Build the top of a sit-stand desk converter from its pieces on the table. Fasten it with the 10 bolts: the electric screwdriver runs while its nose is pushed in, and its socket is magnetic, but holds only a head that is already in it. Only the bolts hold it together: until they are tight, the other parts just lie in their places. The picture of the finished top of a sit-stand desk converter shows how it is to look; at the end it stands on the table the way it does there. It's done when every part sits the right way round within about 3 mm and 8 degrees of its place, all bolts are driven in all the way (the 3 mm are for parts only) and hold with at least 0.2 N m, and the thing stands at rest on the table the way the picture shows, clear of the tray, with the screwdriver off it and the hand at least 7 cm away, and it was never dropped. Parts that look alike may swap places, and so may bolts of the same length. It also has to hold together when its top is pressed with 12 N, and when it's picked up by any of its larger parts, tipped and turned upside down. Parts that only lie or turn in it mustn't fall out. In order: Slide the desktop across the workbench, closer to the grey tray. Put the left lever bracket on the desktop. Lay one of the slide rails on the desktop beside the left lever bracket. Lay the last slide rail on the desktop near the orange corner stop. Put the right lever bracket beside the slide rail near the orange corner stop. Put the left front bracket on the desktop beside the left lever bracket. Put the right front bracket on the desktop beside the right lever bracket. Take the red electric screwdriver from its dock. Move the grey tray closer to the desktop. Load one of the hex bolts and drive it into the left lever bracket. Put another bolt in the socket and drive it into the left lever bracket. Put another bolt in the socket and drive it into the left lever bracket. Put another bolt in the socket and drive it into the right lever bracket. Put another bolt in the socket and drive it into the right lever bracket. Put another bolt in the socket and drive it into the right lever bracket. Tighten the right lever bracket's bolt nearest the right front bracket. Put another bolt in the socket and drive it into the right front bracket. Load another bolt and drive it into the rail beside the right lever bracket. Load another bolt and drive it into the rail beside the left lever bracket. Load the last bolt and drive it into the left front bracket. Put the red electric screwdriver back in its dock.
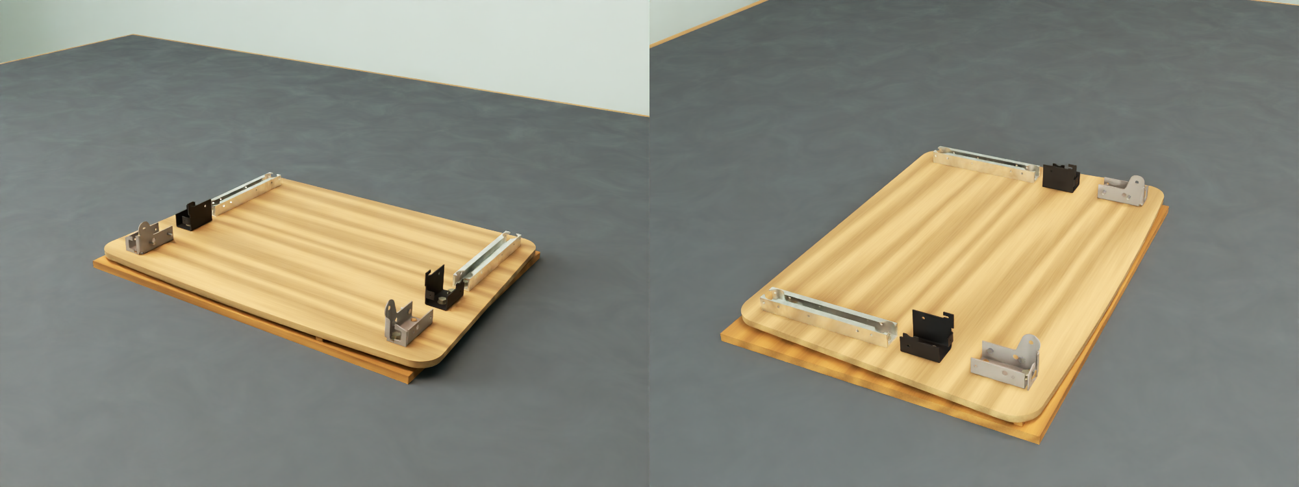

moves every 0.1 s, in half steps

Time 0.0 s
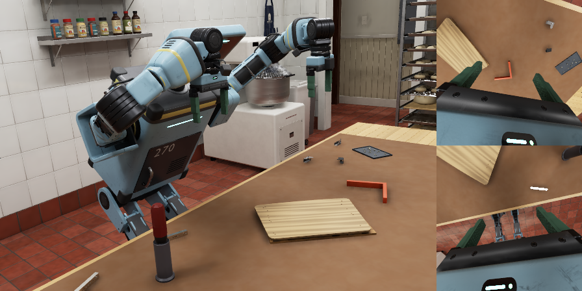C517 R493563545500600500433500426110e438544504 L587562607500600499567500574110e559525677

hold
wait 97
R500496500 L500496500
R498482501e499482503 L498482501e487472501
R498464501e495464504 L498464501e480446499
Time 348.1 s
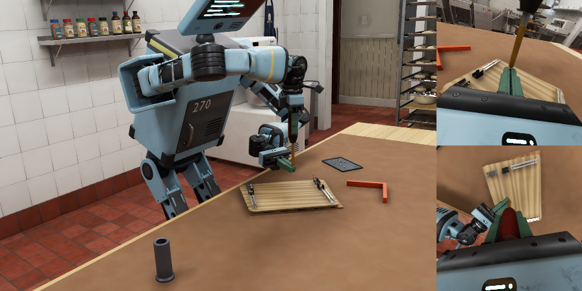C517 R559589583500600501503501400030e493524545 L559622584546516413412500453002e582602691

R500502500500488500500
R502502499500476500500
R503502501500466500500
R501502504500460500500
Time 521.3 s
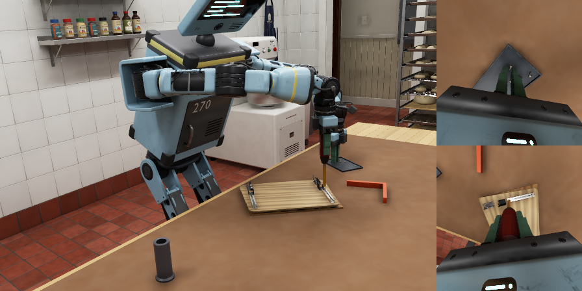C517 R584606575501600501503501400030e509540559 L616643656500600500570500572008e601563727

R500508500e501498502
R500508500
R501508502
R500510500
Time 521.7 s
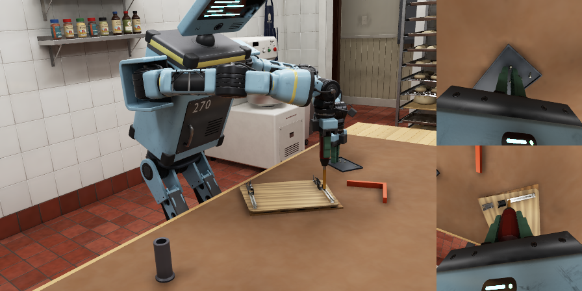C517 R584608575501600501503501400030e509540559 L616643656500600500570500572008e601563727

R500508500
R500498500
hold
hold
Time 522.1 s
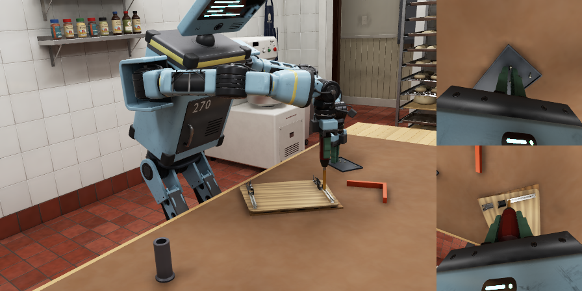C517 R584609575501600501503501400030e509540559 L616643656500600500570500572008e601563727

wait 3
L500500500500500500503
L500500500500500500503
L500500500500500500496
hold
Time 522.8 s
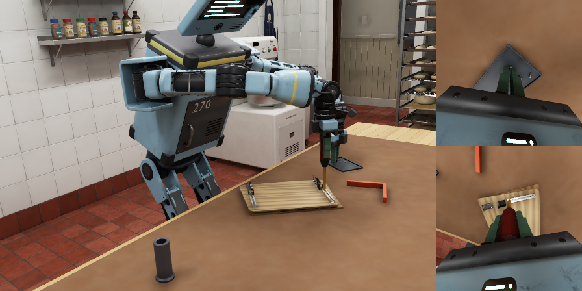C517 R584609575501600501503501400030e509541559 L616643656500600500570500572005e601563727

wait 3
L498502501
L499502503
L496502506
L494504507
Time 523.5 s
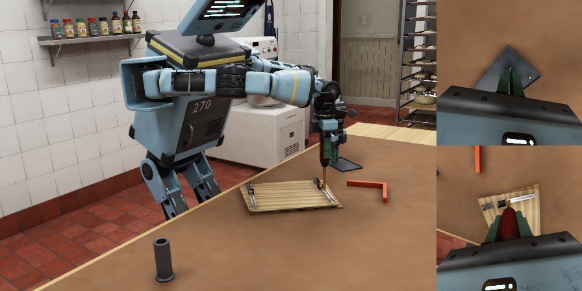C517 R584609575501600501503501400030e509541559 L615643656500600500570500572005e600563727

hold
L497506503500500500495
hold
hold
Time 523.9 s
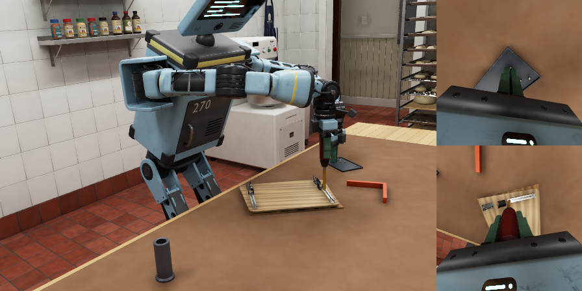C517 R584609575501600501503501400030e509541559 L615643656500600499570500572002e600563728

hold
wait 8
R500500500
R499500503
hold
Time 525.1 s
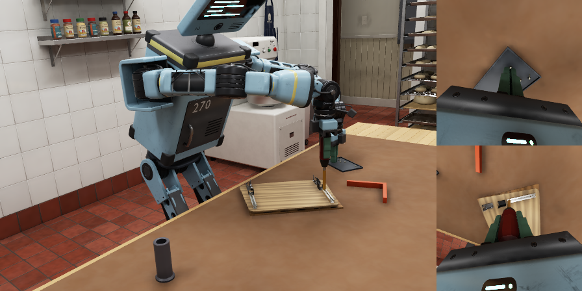C517 R584609576501600501503500400030e509540559 L615643656500600499570500572002e600563728

R498500501
R499498498
R501498497
R503498497
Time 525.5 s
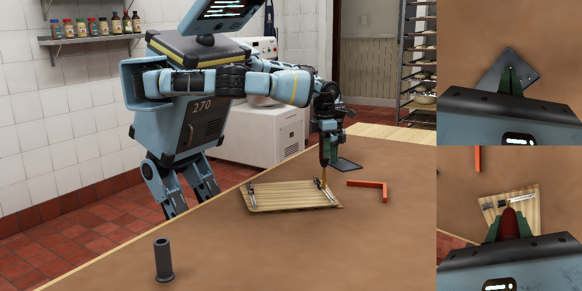C517 R584609575501600501503501400030e509541559 L615643656500600499570500572002e600563728

R504498499
hold
R503500501
R503500503
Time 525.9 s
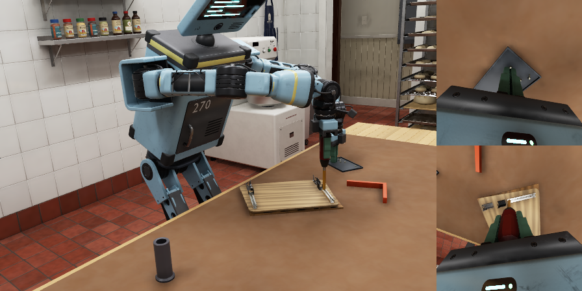C517 R584609575500600501503501400030e509541559 L615643656500600499570500572002e600563728

hold
R501500502
R499500503
hold
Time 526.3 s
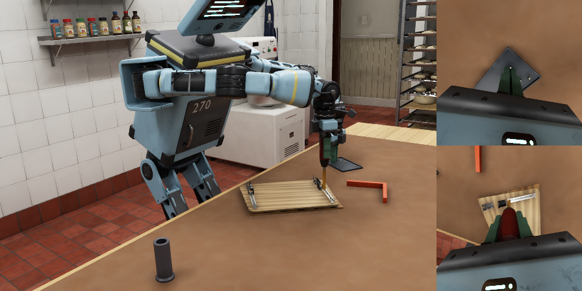C517 R584609576500600500503500400030e509541559 L615643656500600499570500572002e600563728

R502498499
R501500497
R500504500
R500504500
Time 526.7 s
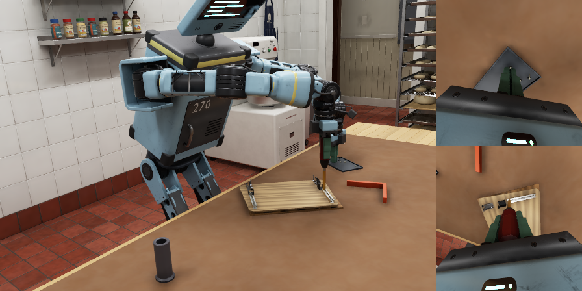C517 R584609576501600501503501400030e509541559 L615643656500600499570500572002e600563728

R502502499
hold
R500502500
hold
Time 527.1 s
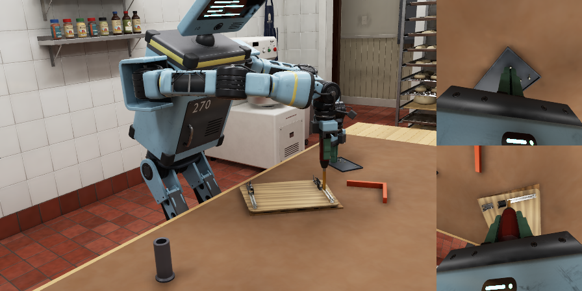C517 R584610576500600501503501400030e509541559 L615643656500600499570500572002e600563728

hold
hold
hold
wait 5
L499502503
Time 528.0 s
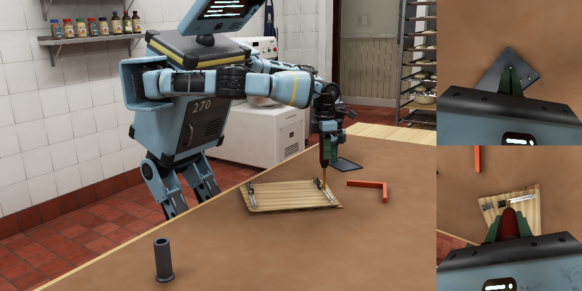C517 R584610576501600501503501400030e509541559 L615643656500600499570500572002e600563728

L499496503
R502504499 L499484498500502500500
R502506499 L497470493500506500500
R502508499 L491466482499518496500
